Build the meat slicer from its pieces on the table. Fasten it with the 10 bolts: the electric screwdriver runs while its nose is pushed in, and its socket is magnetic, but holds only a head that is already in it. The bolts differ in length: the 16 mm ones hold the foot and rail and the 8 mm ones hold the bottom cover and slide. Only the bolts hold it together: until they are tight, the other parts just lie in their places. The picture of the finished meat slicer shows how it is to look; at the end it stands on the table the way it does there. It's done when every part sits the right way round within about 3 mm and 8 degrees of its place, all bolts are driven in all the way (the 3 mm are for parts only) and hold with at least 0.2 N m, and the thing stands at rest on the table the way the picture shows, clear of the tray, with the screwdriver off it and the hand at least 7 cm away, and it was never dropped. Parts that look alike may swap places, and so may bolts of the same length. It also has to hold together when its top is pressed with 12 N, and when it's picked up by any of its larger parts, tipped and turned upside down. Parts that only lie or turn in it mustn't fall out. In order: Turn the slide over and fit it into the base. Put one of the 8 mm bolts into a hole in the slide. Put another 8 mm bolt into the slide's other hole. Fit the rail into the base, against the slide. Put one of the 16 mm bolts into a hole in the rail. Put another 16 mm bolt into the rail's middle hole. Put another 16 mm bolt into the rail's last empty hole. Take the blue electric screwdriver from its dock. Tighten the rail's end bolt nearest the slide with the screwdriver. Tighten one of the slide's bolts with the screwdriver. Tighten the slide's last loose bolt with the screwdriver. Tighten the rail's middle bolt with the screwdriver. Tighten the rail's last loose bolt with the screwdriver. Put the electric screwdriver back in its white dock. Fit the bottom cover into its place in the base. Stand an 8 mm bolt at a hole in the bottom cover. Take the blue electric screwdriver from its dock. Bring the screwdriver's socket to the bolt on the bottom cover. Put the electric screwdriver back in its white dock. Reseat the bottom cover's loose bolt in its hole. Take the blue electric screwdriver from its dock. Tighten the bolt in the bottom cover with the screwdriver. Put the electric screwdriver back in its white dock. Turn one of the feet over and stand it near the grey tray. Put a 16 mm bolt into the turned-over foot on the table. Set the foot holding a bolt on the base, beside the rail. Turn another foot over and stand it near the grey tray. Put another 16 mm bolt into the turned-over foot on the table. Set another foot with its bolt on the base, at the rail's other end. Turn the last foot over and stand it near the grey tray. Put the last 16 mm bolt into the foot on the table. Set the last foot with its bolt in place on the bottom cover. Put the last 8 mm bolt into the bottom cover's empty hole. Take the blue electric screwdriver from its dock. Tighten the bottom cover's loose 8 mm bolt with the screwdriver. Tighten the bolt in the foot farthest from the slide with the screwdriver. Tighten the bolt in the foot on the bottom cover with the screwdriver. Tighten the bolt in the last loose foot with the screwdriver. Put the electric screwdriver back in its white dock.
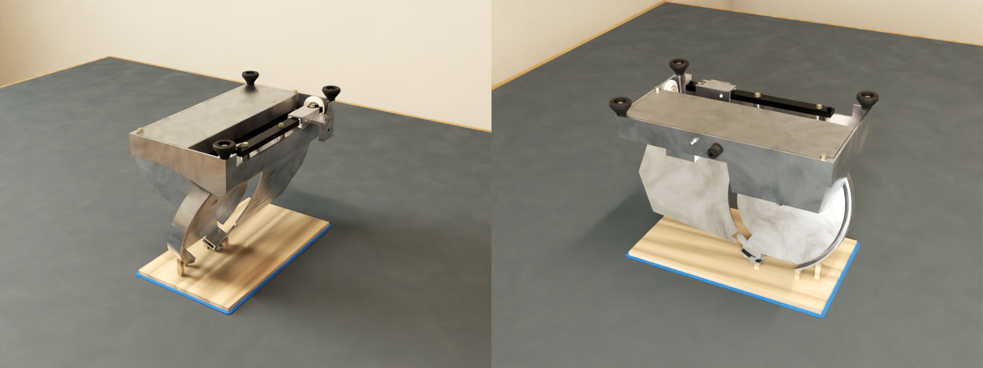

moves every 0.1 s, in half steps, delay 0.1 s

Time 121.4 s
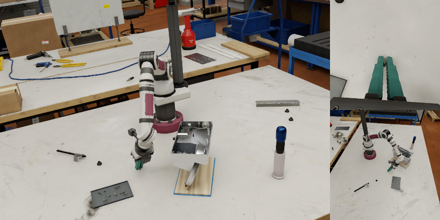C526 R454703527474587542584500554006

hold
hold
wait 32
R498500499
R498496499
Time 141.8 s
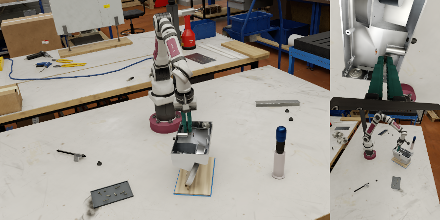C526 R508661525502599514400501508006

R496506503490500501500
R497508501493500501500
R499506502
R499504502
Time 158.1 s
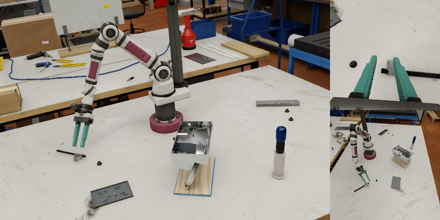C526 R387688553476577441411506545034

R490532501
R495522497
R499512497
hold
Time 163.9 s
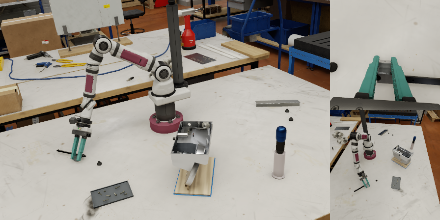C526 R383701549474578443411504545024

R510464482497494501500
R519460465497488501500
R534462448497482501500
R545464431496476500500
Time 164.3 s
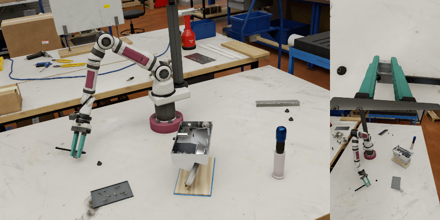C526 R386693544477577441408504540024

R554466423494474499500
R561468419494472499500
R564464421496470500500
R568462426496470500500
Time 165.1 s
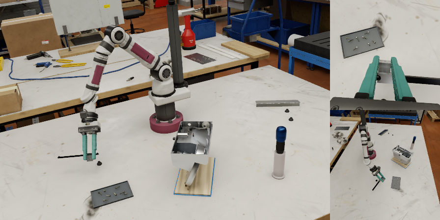C526 R414678513503574433400505500024

R583460445497470501500
R586462452497470501500
R589462455499468502500
R591462459499468502500
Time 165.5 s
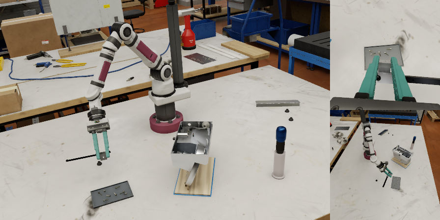C526 R432669502517573434402504479024

R594460463499470502500
R596462466499470502500
R596464471501470503500
R597464478503468504500
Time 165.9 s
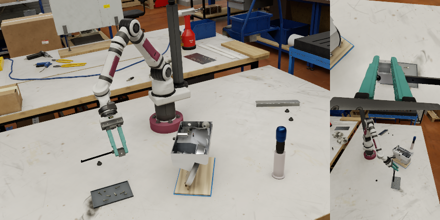C526 R449662495528574439408502460024

R598466483503468504500
R600466489502470505500
R600468493503470506500
R601472499503468506500
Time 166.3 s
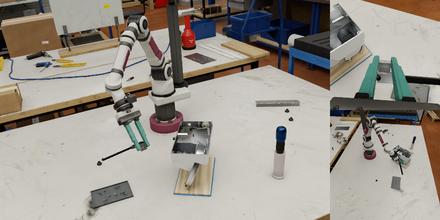C526 R470655492537577448419499441024

R602476506505468507500
R602478510507470508500
R600480517506470510500
R598484525508470511500
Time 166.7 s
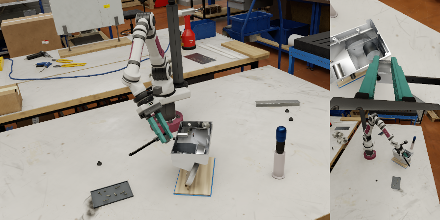C526 R494649493543582462437497423024

R598490534509470512500
R595496539510470515500
R589502545511472517500
R585508554510472519500
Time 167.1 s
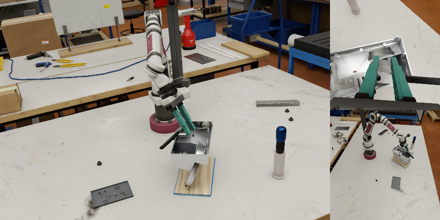C526 R512648500540588475453496412024

R575514562512472520500
R567520569513474521500
R554528564513478521500
R540534552510482519500
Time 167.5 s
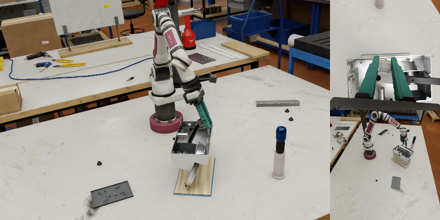C526 R529651514527596490473498404024

R525538537507486513500
R514538519505492507500
R506530506
R501518498
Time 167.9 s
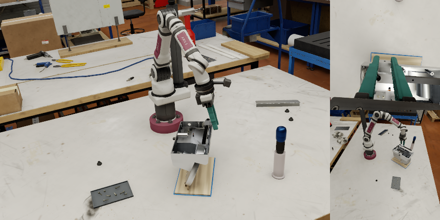C526 R534658521519598497481500402024

R499508497499500502500
R500502500
hold
R500500500
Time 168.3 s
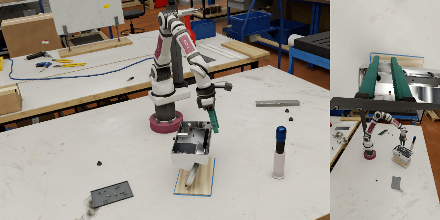C526 R534661521518598497481500402024

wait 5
R500500500
R500504500
R500510500
R500514500
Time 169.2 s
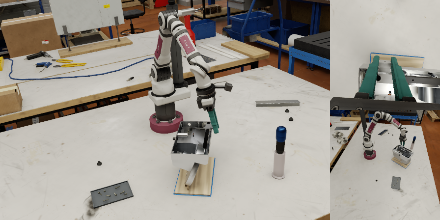C526 R534661521518598497481500402024

R499516502
R499514502
R498508504
R500504504
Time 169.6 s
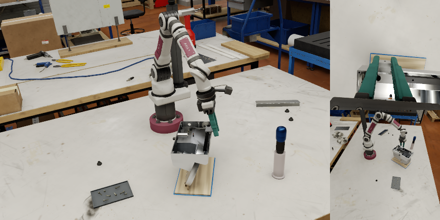C526 R534665521518598497481500402024

R502500505
R502500505
hold
hold
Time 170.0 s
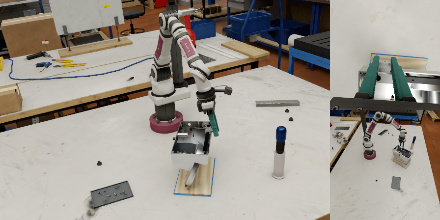C526 R534665522518598497481500402024

R502498501
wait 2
R500500500
R498500499
R498502499
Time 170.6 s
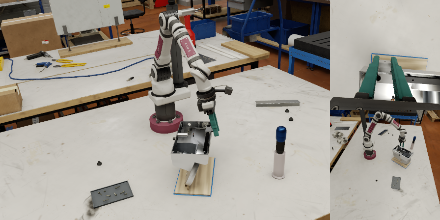C526 R534665522518598497481500402024

hold
R500500500
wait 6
R500500500500500500515
hold
hold
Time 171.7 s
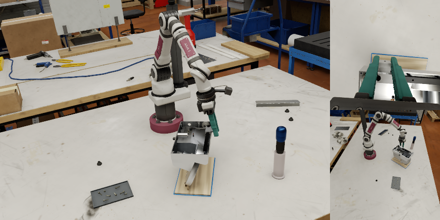C526 R534665522518598497481500402024

hold
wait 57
R500498500
R499494502
R497488501
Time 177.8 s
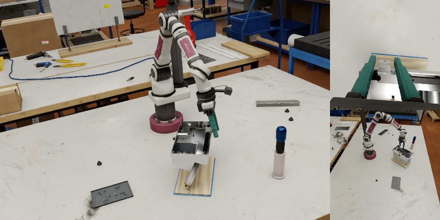C526 R534665522518598497481500402039

R496484500
R496476500
R495468502
R488460500501502498500
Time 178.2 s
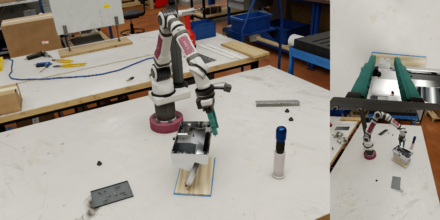C526 R533662522518598497481500402039

R478454499501504494500
R461450492501506489500
R445450483503510486500
R431460476503514481500
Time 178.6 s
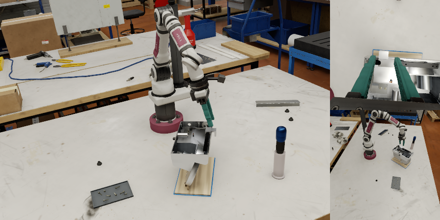C526 R528652522523597497479502402039

R422472468503516479500
R418484459501516478500
R414496453501514478487
R413506450499514477500
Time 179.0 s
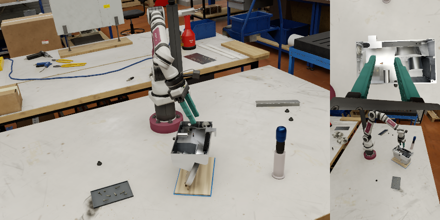C526 R512645515538592495469508405039

R412512449496514477500
R412518452495514479500
R412524453495514481500
R410530457494514483500
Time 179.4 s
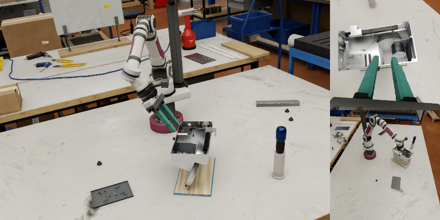C526 R492648503555583489461514409026

R408534460492514482500
R409538466491514484500
R412540469490514485500
R409542475487514486500
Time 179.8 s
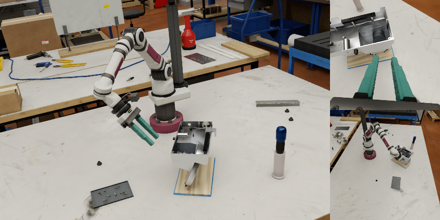C526 R473655495564574479454515412026

R408544481487514486500
R408546488486516488500
R408550493486516488500
R410552498487516491500
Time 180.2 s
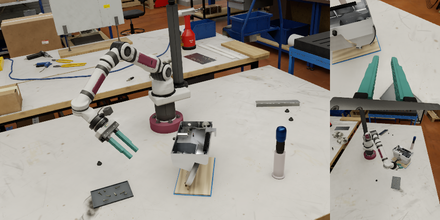C526 R456662492569565468448513415026

R409552503486516492500
R409554507484516491500
R413556513483516493500
R415560517483516493500
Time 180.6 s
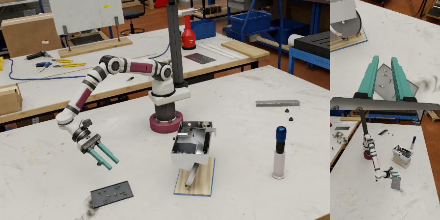C526 R434675492569554452439508421026

R420562520484516496500
R432564520486514497500
R447564517488512498500
R468558508492510498500
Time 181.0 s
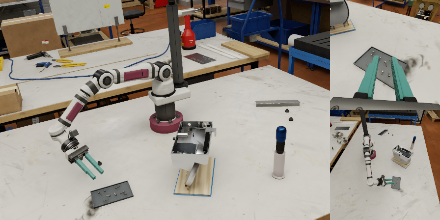C526 R420685496566546441433502426026

R487550499496508500500
R498538495497504501500
R503526495
R502514496
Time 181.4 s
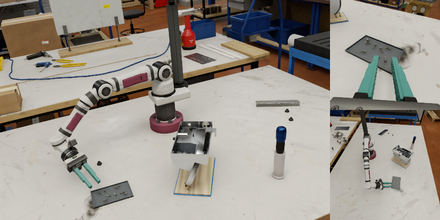C526 R416696496564542436429499429026

hold
hold
hold
hold
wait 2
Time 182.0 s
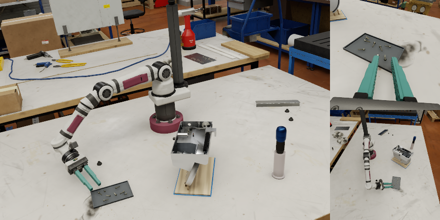C526 R416697496564542435429499430026

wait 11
R501500498
R504500497
R505502496500498500487
R507504492500496500500
R509506489500496500500
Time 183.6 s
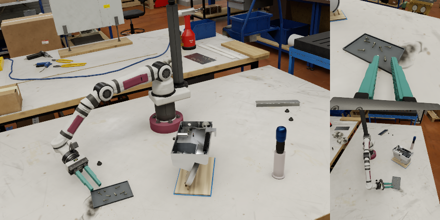C526 R417698495565542436430499428013

R509506487500496500500
R509508487500496500500
R509510491
R507510492500498500500
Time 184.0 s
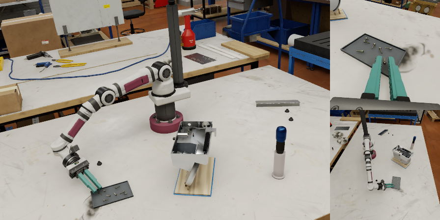C526 R419700492566542438432499427013

R503510495
R501508498
R501504498
R500504500
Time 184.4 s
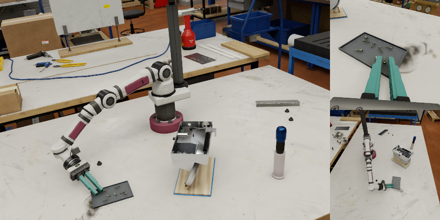C526 R420701491567542439433499426013

hold
hold
R500504500500500500487
hold
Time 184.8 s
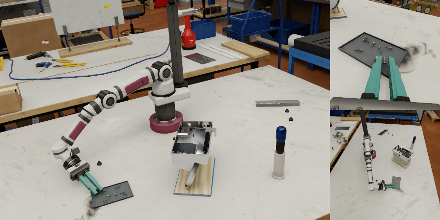C526 R420701491567542438433499426013

hold
hold
hold
hold
hold
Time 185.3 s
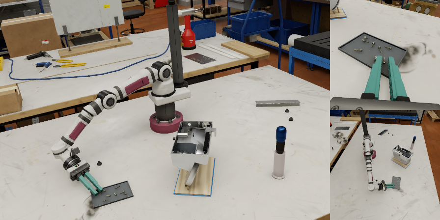C526 R420701491567541438432499426010

hold
hold
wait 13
R502502501
R502500501
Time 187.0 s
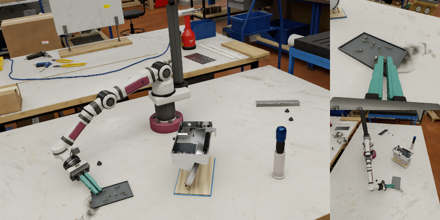C526 R420701491567541438433499426006

R502492501
R503480499502500501500
R508466498504498500500
R519450495505496498500
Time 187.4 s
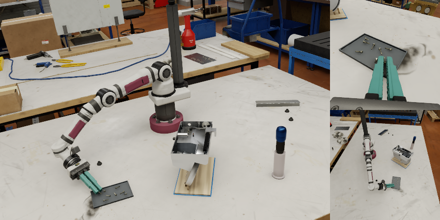C526 R420698491567543439432500426006

R531438490511492497500
R544430486515490497500
R555428483517488498500
R563428480519488499500
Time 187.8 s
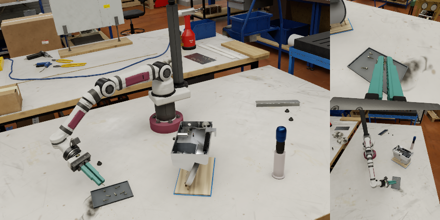C526 R426687489569546445436506424006

R567428478520488502500
R570432477520488504500
R572434478519488506500
R572438478518490508500
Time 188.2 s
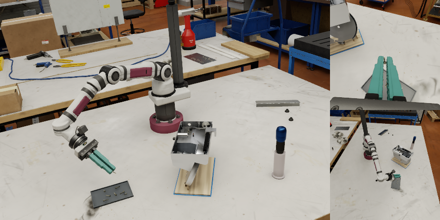C526 R442670484572557461443517420006

R573442479520492509500
R576444478519494511500
R580446480520494513500
R582452484520496513500
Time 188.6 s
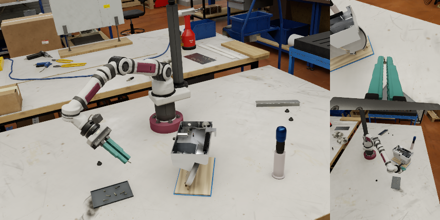C526 R458657480569568474445524420006

R583458486520500513500
R584462492522502514500
R586468497521502516500
R592472503521504516500
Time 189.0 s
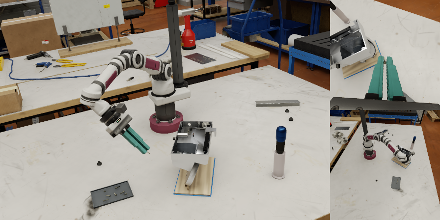C526 R476648478560579485442530425006

R592478512523506517500
R589482522524508518500
R588488531524510518500
R585492540525510521500
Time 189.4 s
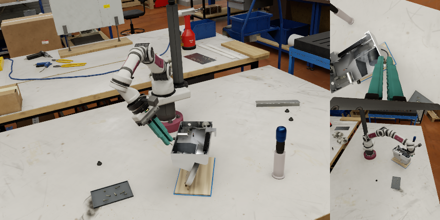C526 R496643482547588497433533433006

R580496549525512521500
R575502558524512522500
R567504565524512522500
R558506569525512525500
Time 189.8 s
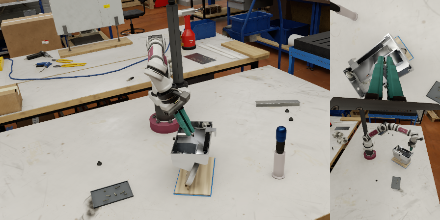C526 R513643493532594509422531446006

R550508571522512526500
R542510576519512529500
R536512579518512530500
R530512578516512529500
